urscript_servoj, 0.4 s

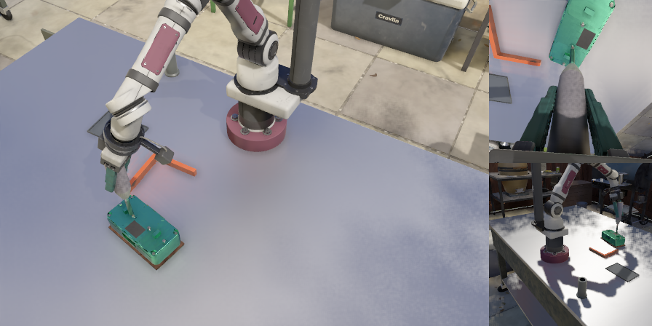R joints 0 27 93 -42 69 73, 435 -84 204, 6 -34 -94, 99 17 0, 38. Camera 783 442 936, -54 -34 -77, -52 86 -1
servoj([0.0032, 0.4697, 1.6174, -0.7408, 1.2123, 1.2734])
rq_move(135)

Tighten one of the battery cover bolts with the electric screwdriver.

servoj([-0.0004, 0.4752, 1.6269, -0.7383, 1.1966, 1.2889])
rq_move(167)
